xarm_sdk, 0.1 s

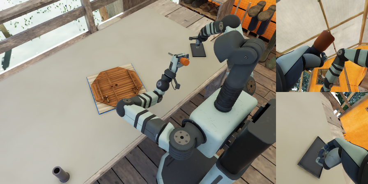R 519 -508 56, -4 7 -100, 66 -75 -8, 0, tips 15 32 90, 16 43 92, 5 37 58, -8 35 52. L 347 -153 302, -35 -91 21, -49 -1 -87, 0, tips 30 -53 86, 17 -31 58, 5 -30 57, -8 -29 51. Base. Camera -74 531 994, 48 -39 -79, -66 -75 -4
right.set_servo_cartesian([519.5, -508.1, 56.5, -175.5, -1.1, 41.1])
right.set_gripper_position(0)
right.move_thumb(14.9, 32.3, 90.5)
right.move_index(15.9, 43.2, 91.7)
right.move_middle(5.1, 36.8, 58.4)
right.move_ring(-8.2, 34.6, 52.3)
left.set_servo_cartesian([346.6, -152.7, 302.3, -76.6, -26.3, 153.2])
left.set_gripper_position(0)
left.move_thumb(29.7, -53.4, 86.3)
left.move_index(16.6, -30.8, 57.9)
left.move_middle(4.8, -30.4, 57.3)
left.move_ring(-8.1, -28.6, 51.5)
base.move(0.0, 0.0, 0.0)

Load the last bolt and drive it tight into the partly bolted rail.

right.set_servo_cartesian([520.9, -485.6, 65.3, -171.5, -1.9, 36.5])
right.move_thumb(14.9, 33.3, 90.2)
right.move_index(16.2, 42.0, 90.7)
right.move_middle(5.0, 37.0, 58.0)
right.move_ring(-8.2, 34.5, 51.6)
left.set_servo_cartesian([364.4, -145.9, 301.6, -80.7, -19.9, 152.3])
left.set_gripper_position(6)
left.move_thumb(28.4, -55.4, 85.2)
left.move_index(17.9, -38.8, 46.9)
left.move_middle(5.0, -40.2, 48.9)
left.move_ring(-8.8, -37.5, 45.2)
